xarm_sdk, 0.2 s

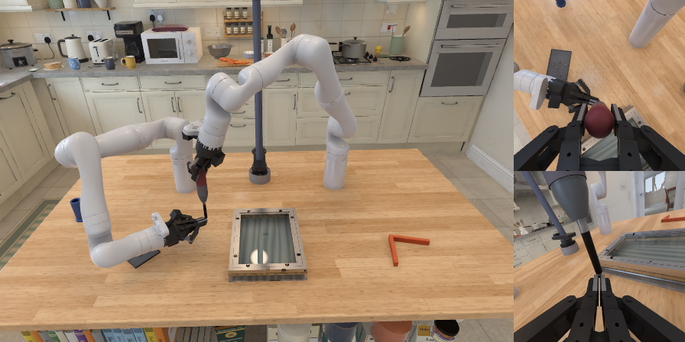R 395 -216 80, -60 78 -14, 79 56 -26, 2. L 382 -196 275, -24 -35 -91, -82 57 0, 34. Camera 1246 -21 798, -86 1 -52, 2 100 -2
right.set_servo_cartesian([395.0, -216.3, 79.7, -119.2, -72.9, 65.7])
right.set_gripper_position(15)
left.set_servo_cartesian([381.8, -196.1, 274.7, -179.9, -25.0, -124.9])
left.set_gripper_position(342)

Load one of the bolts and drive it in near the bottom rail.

right.set_servo_cartesian([394.3, -217.5, 81.7, -119.3, -73.0, 65.8])
right.set_gripper_position(0)
left.set_servo_cartesian([381.6, -196.2, 275.2, -179.9, -25.1, -124.9])
left.set_gripper_position(5)
